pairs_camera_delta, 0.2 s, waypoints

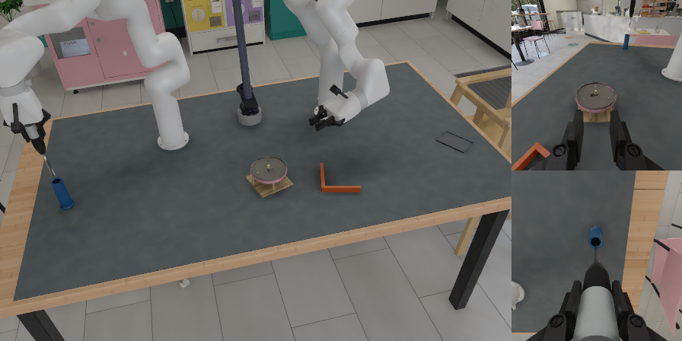R -677 -116 1361, 5 75 66, -97 18 -13, 34. L 218 -168 1545, -86 49 -16, -45 -56 69, 30. Camera 1082, -6 -75 -66

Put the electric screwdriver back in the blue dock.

R: position x=+1 y=-1 z=-1 rotation rx=+0.0 ry=+0.0 rz=-0.1 grip=-34
